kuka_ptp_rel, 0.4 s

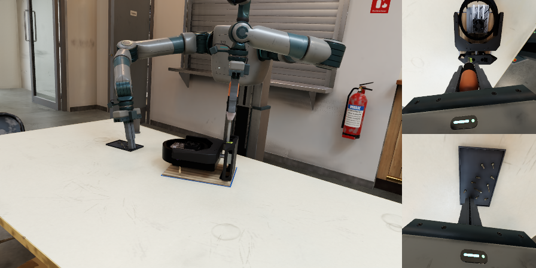R joints 80 32 -110 82 -86 54 133, 647 -157 18, -2 23 -97, -100 -8 0, 2. L joints 86 51 -80 100 -91 98 -9, 614 326 275, -1 -1 -100, -84 -55 1, 35. Torso joints 749. Base. Camera 1597 917 475, -78 -57 -26, -60 79 8

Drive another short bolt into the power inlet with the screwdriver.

R: GRIP(0.0)
L: PTP_REL {A1 -0.13, A2 -0.15, A3 -0.04, A4 -0.12, A5 -0.12, A6 -0.12, A7 0.02}
L: GRIP(25.4)
